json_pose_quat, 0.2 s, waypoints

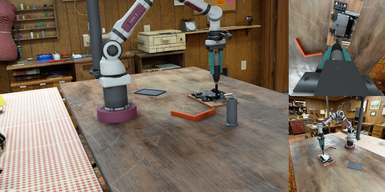R 452 -53 154, 0 -2 -100, 99 11 0, 32. Camera -315 -1402 450, 29 92 -25, 95 -32 -7
{"arm": {"position": [0.452, -0.053, 0.154], "rotation": [0.005, 0.667, 0.745, -0.006], "gripper": 0.032}}

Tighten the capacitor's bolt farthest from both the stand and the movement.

{"arm": {"position": [0.452, -0.054, 0.153], "gripper": 0.000}}
